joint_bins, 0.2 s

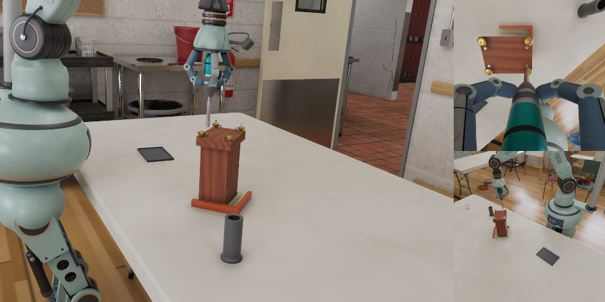R joints 48 21 100 2 58 121, 326 -361 323, -4 0 -100, -98 -18 3, 28, tips 0 -26 132, 18 8 131, -19 9 131. Torso joints 321. Base. Camera -193 -1315 494, 50 82 -29, 86 -51 6

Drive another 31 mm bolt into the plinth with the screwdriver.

128 129 129 128 126 128 24 128 128 128 128 128 128 128 128 128 128 128 128 128
